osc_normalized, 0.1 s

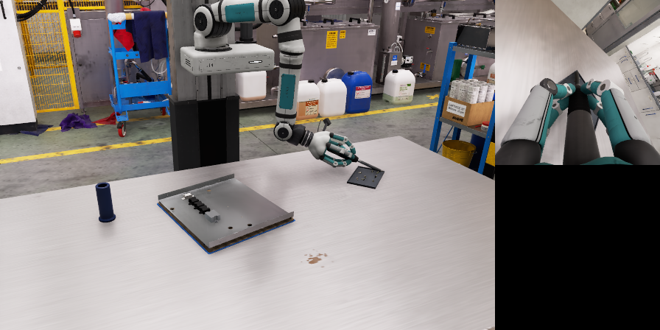R 521 348 52, 52 78 -35, 81 -58 -9, 22, tips 0 -19 146, 20 -5 146, 11 16 146, -10 15 145, -17 -5 146. Base. Camera 1704 -528 650, -85 35 -40, 38 93 0

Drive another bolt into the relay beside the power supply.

[-0.001, -0.004, 0.005, 0.046, 0.072, -0.040, 0.70, 0.000, 0.000, 0.000, 0.000, 0.000, 0.000, 0.000, 0.000, 0.000, 0.000, 0.000, 0.000, 0.000, 0.000, 0.000, 0.000, 0.000, 0.000]
